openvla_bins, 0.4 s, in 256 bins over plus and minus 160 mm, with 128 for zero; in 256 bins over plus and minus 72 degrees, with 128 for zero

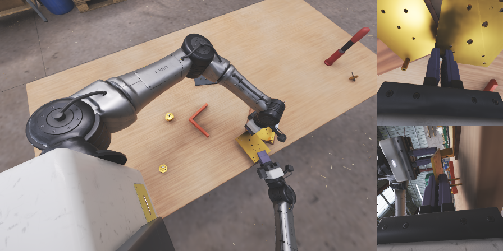R 325 129 658, -31 -89 35, 0 37 93, 3. L 292 17 683, 0 37 93, -84 51 -21, 7. Base. Head 62 68. Camera 698, 0 -37 -93

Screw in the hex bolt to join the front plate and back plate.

128 128 128 128 128 128 1 129 128 128 128 138 154 17 128 128 128 128 128
